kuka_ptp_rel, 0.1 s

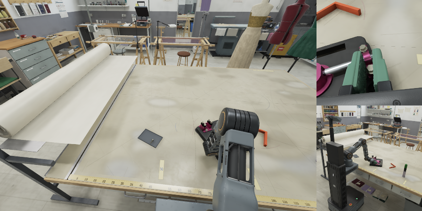R joints 12 53 114 -110 71 -15, 471 -258 820, 20 -95 -25, -98 -22 5, 13. Torso joints 465. Base. Camera 25 174 1502, 76 7 -64, 9 -100 0

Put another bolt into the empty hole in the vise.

GRIP(28.4)
